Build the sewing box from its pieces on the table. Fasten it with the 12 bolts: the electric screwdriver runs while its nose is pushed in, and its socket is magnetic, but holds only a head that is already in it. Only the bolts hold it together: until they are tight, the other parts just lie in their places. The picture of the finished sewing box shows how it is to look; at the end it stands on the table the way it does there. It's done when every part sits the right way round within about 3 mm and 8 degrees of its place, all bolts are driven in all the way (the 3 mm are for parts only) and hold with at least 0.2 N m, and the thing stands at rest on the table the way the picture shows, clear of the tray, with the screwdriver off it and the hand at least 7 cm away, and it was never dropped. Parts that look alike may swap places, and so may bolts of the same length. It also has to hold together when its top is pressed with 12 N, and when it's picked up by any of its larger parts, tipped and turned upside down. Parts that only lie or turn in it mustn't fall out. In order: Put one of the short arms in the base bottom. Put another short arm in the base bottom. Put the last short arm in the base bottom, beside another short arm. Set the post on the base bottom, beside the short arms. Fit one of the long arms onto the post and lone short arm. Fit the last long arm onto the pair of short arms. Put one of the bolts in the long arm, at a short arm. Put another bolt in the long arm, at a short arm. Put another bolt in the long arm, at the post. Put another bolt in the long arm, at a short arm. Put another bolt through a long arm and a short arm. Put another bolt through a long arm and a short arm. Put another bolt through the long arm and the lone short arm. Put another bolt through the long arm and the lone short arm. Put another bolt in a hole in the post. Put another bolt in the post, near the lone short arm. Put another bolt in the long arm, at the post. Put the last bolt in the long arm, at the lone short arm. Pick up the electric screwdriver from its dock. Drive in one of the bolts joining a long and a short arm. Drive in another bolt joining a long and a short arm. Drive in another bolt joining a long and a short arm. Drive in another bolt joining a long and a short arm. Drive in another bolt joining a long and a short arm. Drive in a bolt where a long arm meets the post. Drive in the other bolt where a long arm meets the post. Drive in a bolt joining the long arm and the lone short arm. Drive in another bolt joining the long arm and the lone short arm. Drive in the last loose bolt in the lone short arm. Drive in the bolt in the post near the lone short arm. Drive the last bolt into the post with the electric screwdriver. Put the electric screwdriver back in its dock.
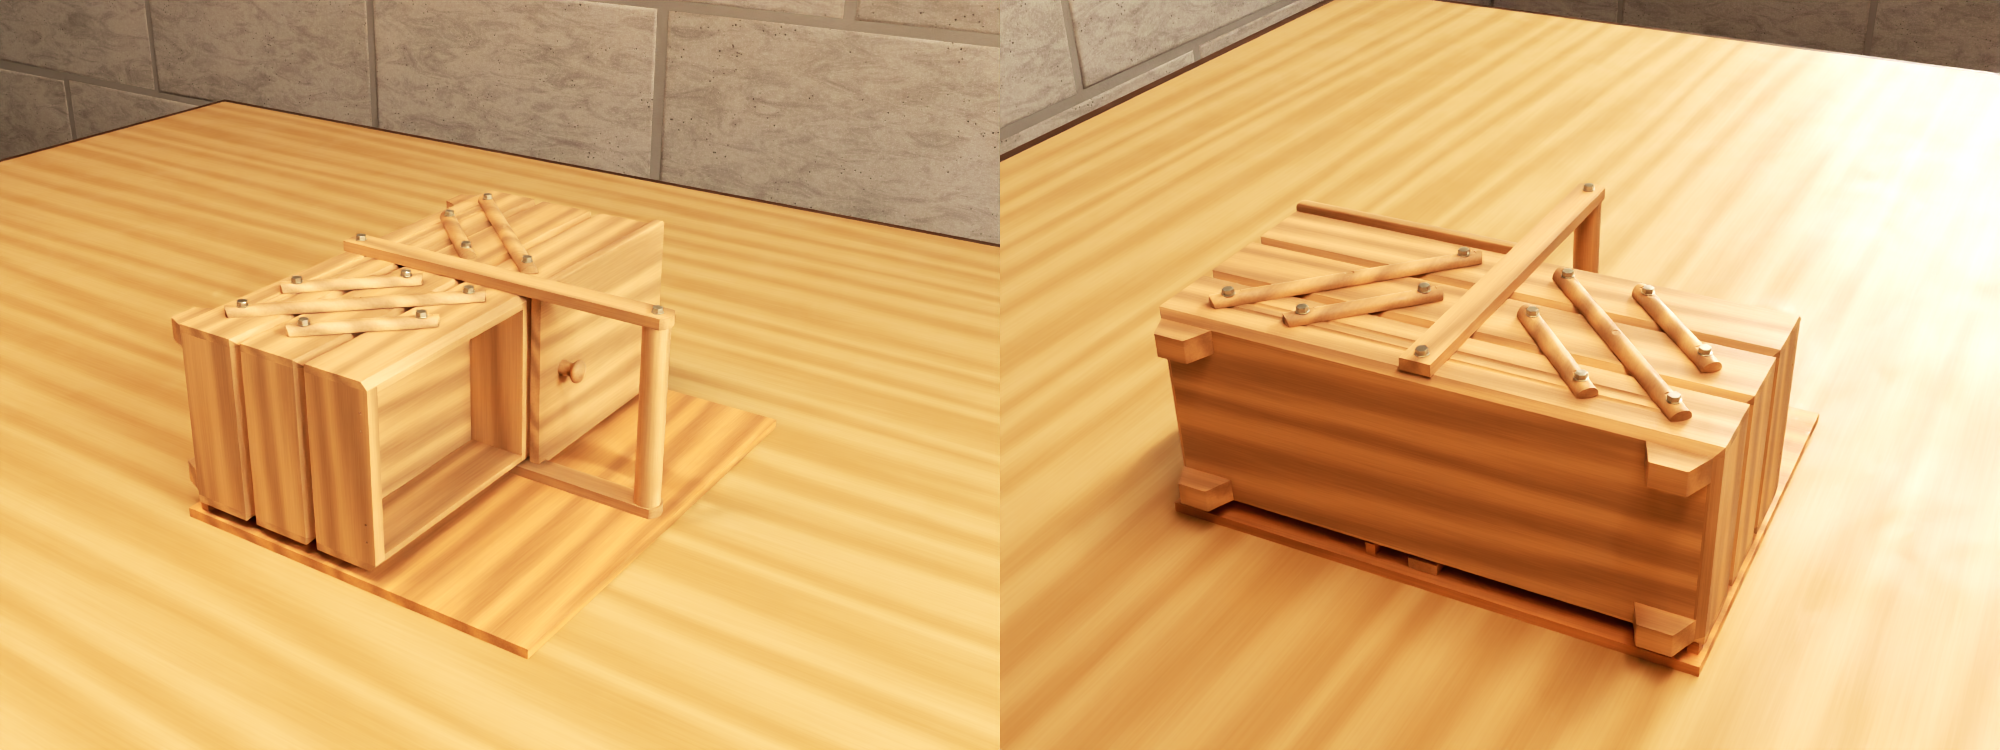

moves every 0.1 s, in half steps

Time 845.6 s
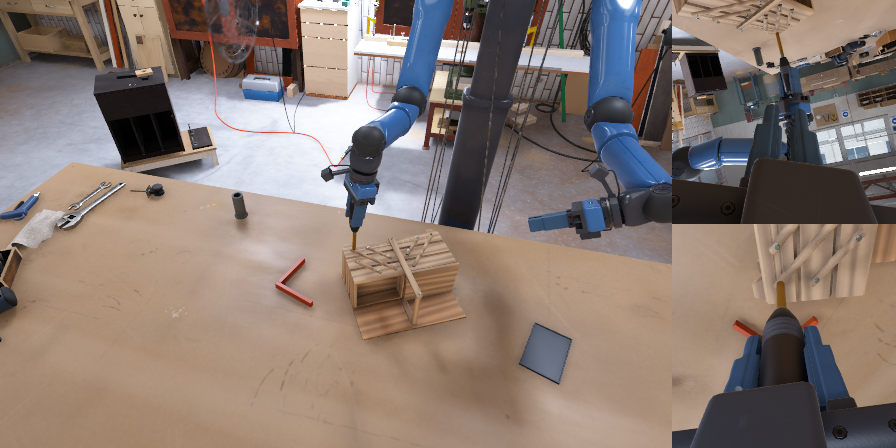C541 R510674457487599495533499406033e551627531 L605646420416547527452460422010e666615482

hold
hold
hold
hold
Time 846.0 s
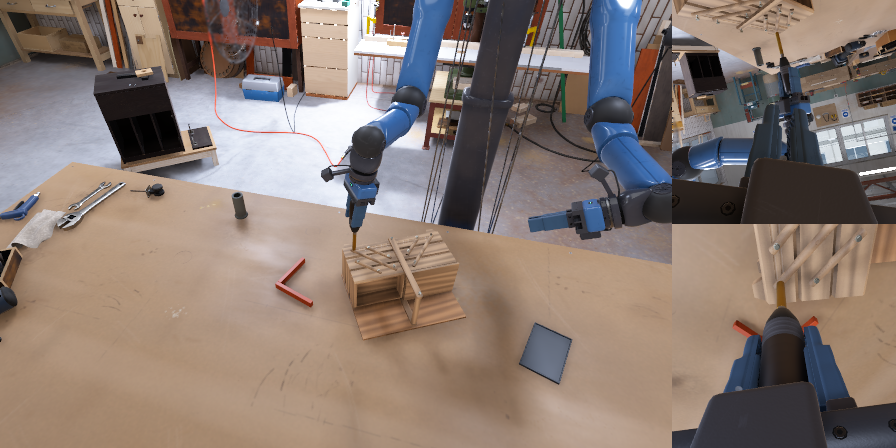C541 R510674457487599495533500406033e551627531 L605646420416547527452460422010e666615482

R500508500
hold
hold
hold
